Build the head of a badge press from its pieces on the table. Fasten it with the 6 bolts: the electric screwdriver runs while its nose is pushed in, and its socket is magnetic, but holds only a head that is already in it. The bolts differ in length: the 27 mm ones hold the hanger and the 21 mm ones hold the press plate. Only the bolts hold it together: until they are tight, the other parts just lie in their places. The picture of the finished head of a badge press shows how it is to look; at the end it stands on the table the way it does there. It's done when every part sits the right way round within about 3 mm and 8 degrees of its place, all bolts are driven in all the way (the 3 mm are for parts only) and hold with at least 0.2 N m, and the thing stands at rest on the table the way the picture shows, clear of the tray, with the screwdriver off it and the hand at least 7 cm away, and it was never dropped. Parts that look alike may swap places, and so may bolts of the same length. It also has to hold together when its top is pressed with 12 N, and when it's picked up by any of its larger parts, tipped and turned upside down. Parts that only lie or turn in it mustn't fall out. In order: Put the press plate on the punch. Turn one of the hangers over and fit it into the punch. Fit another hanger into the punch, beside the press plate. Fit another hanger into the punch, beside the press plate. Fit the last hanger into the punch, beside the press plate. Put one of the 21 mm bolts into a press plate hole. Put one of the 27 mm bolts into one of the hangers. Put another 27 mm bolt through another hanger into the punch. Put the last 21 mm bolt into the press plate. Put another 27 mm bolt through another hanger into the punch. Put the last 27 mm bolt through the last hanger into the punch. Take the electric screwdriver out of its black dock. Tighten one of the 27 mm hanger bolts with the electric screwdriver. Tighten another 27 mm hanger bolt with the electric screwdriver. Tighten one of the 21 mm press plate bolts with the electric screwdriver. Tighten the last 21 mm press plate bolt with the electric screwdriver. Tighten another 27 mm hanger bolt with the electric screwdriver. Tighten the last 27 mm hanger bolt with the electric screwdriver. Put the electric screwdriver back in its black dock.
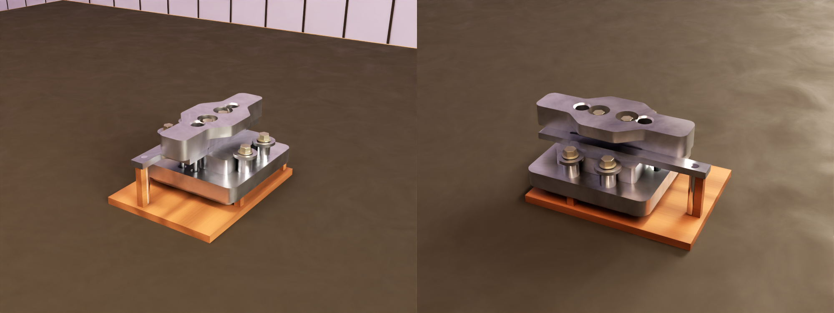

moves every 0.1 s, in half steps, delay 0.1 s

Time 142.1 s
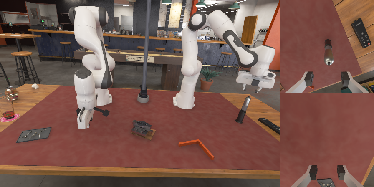C524 R433624413498599511487511401040e423492492 L695590478500600501588500452055e603485534

R389494488503564510500
R389496488503562512500
R391498488503562512500
R391498485501560512500
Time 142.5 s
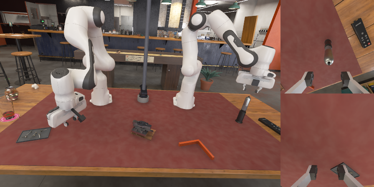C524 R412623411497599515447511416040e419493491 L695590478500600501588500452055e603485534

R391500487501556512500
R392502491501550512500
R394504493501546510500
R394512493501544510500
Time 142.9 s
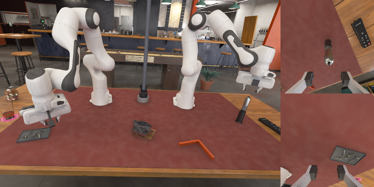C524 R389623409495598518416505447040e413496487 L695590478500600501588500452055e603485534

R398518491501534508500
R409522490500516504500
R428526492
R462534497
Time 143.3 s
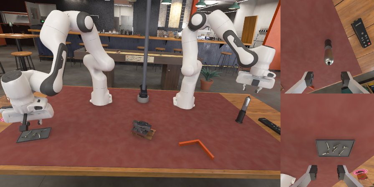C524 R365627407495598520405502469040e405502480 L695590478500600501588500452055e603485534

R488530499
R498516500
hold
R502500498
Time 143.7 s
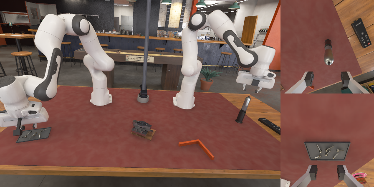C524 R362631406495598520405501469040e403504478 L695590478500600501588500452055e603485534

hold
hold
hold
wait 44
R498502502498502502477
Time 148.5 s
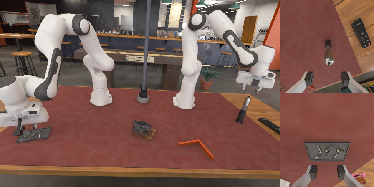C524 R362631406495598519405501468040e403504478 L695590478500600501588500452055e603485534

R495504510496510502500
R492506517490522503500
R492508521482538504500
R492510521476550504500
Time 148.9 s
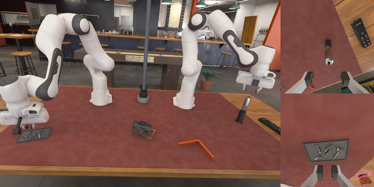C524 R361632409495599514402498480017e403503479 L695590478500600501588500452055e603485534

R492512523472558504500
R492512523470562501500
R492516521472558498500
R490520517478546496500
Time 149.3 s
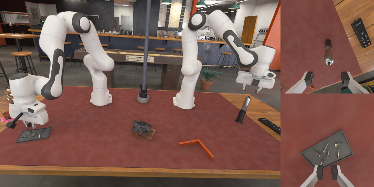C524 R360635413495600496403496525017e403501482 L695590478500600501588500452055e603485534

R495528512488526497500
R497530506494510499500
hold
R500504500
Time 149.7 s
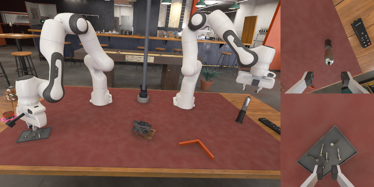C524 R359641415495599488409501542017e400503481 L695590478500600501588500452055e603485534

hold
hold
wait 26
R500502502
R505514510
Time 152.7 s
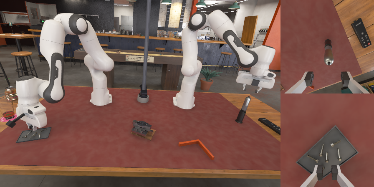C524 R359640415495599488409500541017e400503481 L695590478500600501588500452055e603485534

R509524517
R509530517
R503526512500502500500
R501522506
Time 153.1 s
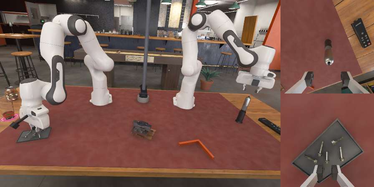C524 R360646419495599488409500542017e398506479 L695590478500600501588500452055e603485534

R500516500
R500510496
R500508498
R502506498
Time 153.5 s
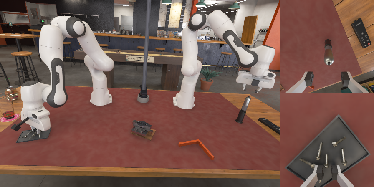C524 R360649418495599489409500542017e397507477 L695590478500600501588500452055e603485534

R502506500
hold
hold
R500500500500500500490
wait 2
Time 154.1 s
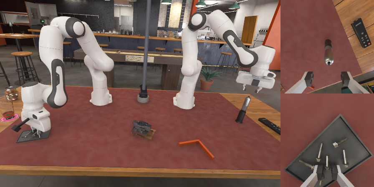C524 R360649418495599488409500542017e397508477 L695590478500600501588500452055e603485534

hold
hold
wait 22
R500496500
R500484498
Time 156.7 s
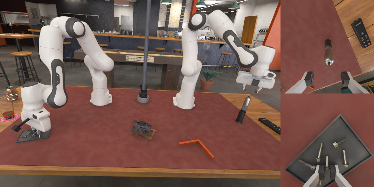C524 R360650418495599488409500542011e397508477 L695590478500600501588500452055e603485534

R504470498
R520456502
R543450508502500498500
R569452510506502497500
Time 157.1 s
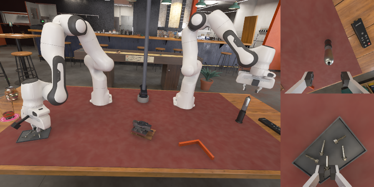C524 R363642419495599488409501542011e403502482 L695590478500600501588500452055e603485534

R591460512512506495500
R605468511521510492500
R610472508527512486500
R610476508530514482500
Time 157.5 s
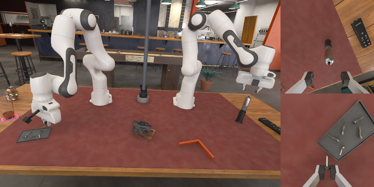C524 R380635421498600496411500546011e412496487 L694590478500600501588500452055e603485534

R610478508532516481500
R609482511532516479500
R611484514534518477500
R611482514534518475500
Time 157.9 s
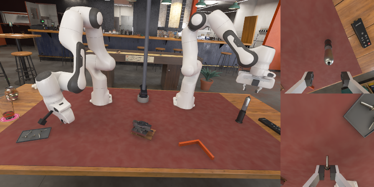C524 R403630423512598517417500556011e419493491 L695590478500600501588500452055e603485534

R609482512532518473500
R611482512533520471500
R615484512533522469500
R613482512531520467500e498514474
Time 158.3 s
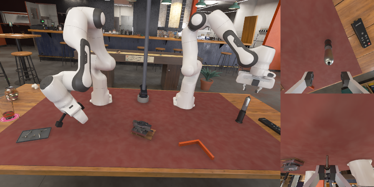C524 R427626426533587536426499568011e422494488 L695590478500600501588500452055e603485534

R613484512529520466500
R613486514529520466500
R615490514527520466500
R609490512523520466500
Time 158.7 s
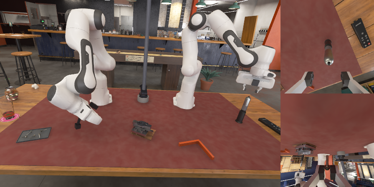C524 R451622429556568547437499578011e422497483 L695590478500600501588500452055e603485534

R608488507521520466500
R610488506521518468500
R616492508519516470500
R614498506514516473500
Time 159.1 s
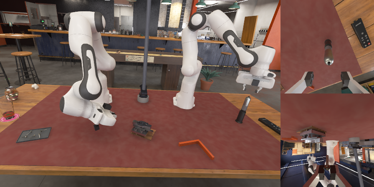C524 R478620431578542547449499586011e424502476 L695590478500600501588500452055e603485534

R608506503512514477500
R600514503507508485500
R588522506503504492500
R554530505
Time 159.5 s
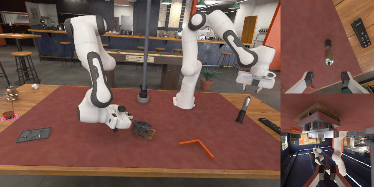C524 R498621432585528544455499589011e427506470 L695590478500600501588500452055e603485534

R522532504
R504522500
L500500500
hold
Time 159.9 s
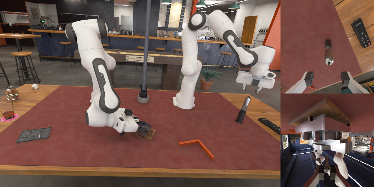C524 R505626433586527543456499590011e429511466 L695590478500600501588500452055e603485534

hold
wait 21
R506500505
R517504512
R525506516500500502500
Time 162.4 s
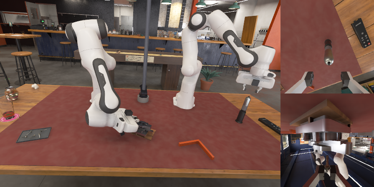C524 R506626433586527543456499590011e430511466 L695590478500600501588500452055e603485534

R523506516
R515506509
R508508505
R502510500
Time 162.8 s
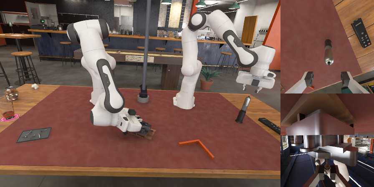C524 R510628436586528543456499590011e432511465 L694590478500600501588500452055e603485534

R500510500
R500508500
R500504500
R500502500
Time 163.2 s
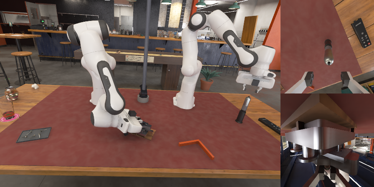C524 R510629436586528543456499590011e432512464 L695590478500600501588500452055e603485534

R500502502
R498502502
R498502500
R498502498
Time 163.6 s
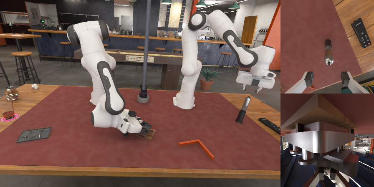C524 R510630436586528543456499590011e432513464 L695590478500600501588500452055e603485534

R500502496
hold
R502502500
R500504502
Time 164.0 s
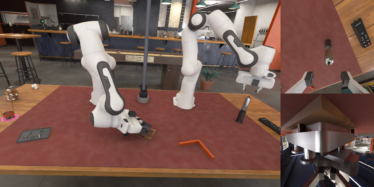C524 R510630436586528543456499590011e432513464 L695590478500600501588500452055e603485534

hold
R498504504502500500500
R500504502
hold
hold
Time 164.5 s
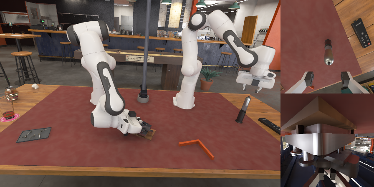C524 R510630436586528543456499590011e432513464 L695590478500600501588500452055e603485534

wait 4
R500502500
R500504500
R500506500
R500506500
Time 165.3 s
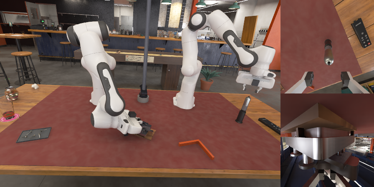C524 R510631436586528543456498590011e432513463 L695590478500600501588500452055e603485534

hold
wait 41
R500500500500500500515
R500500500500500500504
hold
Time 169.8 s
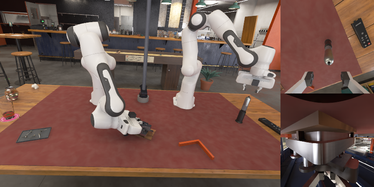C524 R510632436586528543456498590011e432514463 L695590478500600501588500452055e603485534

hold
hold
hold
hold
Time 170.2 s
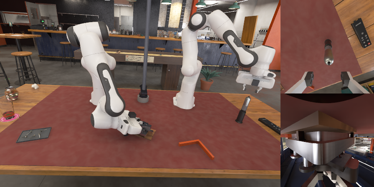C524 R510632436586528543456498590015e432514463 L695590478500600501588500452055e603485534

R496496498
R491492493
R479486486
R471480483
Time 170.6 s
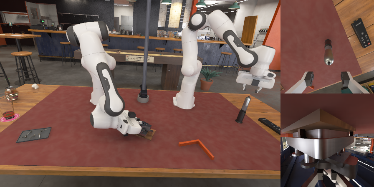C524 R509631435586528543456498590015e431513463 L695590478500600501588500452055e603485534

R456478480
R438480479500500500505
R416488477496500504500
R401492479489498509500
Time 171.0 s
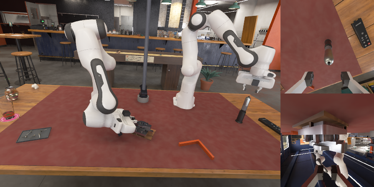C524 R497626431586528542456499590020e426509467 L695590478500600501588500452055e603485534

R395496481484498517497
R395498481480496520500
R397500483478494524500
R395500483478496526500
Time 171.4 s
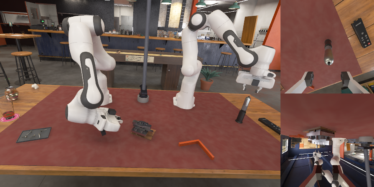C524 R475625426581544539454505589017e422503474 L695590478500600501588500452055e603485534

R393502485475494528500
R391504487473492530500
R391502486473492532500
R393498485473492534500
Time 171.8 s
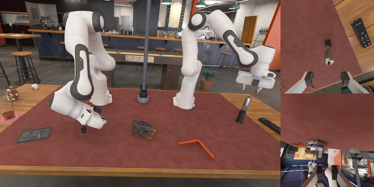C524 R452626423568566532449511585017e421498482 L695590478500600501588500452055e603485534

R393496485473492534500
R393496485473490534500
R391500483475490536500
R393506481475490536500
